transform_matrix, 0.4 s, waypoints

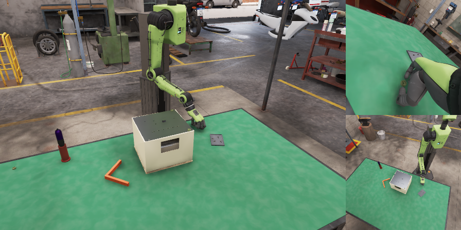R 429 -199 -5, 0 0 -100, 100 -10 0, 16, tips 17 25 106, 17 69 107, 7 44 75, -10 40 66. Base. Camera 1103 -1342 846, -53 69 -49, 79 62 1
matrix: 0.099 0.995 0.004 0.429 0.995 -0.099 0.001 -0.199 0.001 0.003 -1.000 -0.005; gripper: 0.016; thumb: 0.017 0.025 0.106; index: 0.017 0.069 0.107; middle: 0.007 0.044 0.075; ring: -0.010 0.040 0.066
base: 0.000 0.000 0.000

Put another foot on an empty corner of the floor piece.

matrix: 0.097 0.995 0.000 0.429 0.995 -0.097 0.002 -0.199 0.002 0.000 -1.000 -0.007; gripper: 0.010; thumb: 0.018 0.030 0.106; index: 0.018 0.064 0.108
